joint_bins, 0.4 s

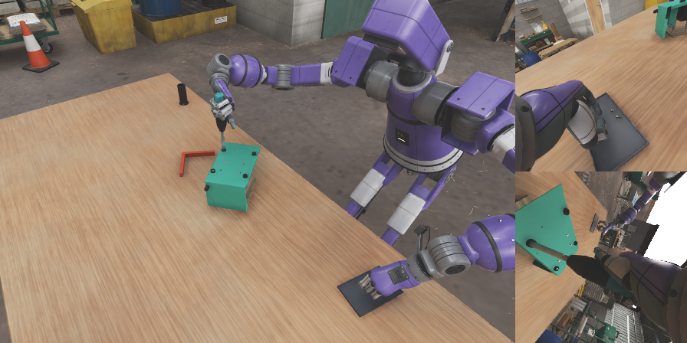R joints 59 66 -4 86 124 -71 -137, 568 -364 273, 89 28 -35, -32 94 -7, 0, tips 64 96 78, 21 32 79, 5 29 72, -11 24 53. L joints 97 78 -91 111 83 -30 15, 468 258 27, -11 -25 -96, -93 36 1, 2, tips 18 -35 106, 18 -59 108, 6 -44 74, -10 -40 66. Torso joints 360. Base. Camera 1009 461 845, -46 -61 -65, -79 61 0

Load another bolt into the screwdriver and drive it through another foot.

127 127 128 128 128 128 127 0 128 128 128 128 128 128 128 128 128 128 128 128 128 128 128 128 128 128 128 3 128 128 128 128 128 128 128 128 128 128 128 128 128 128 128 128
